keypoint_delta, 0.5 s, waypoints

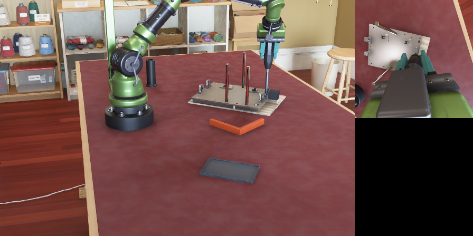R 334 429 1710, 3 92 39, 100 0 -8, 37. Camera 617, 0 37 93, 100 1 0

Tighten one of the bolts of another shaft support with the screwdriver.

R500500498516500499483500502
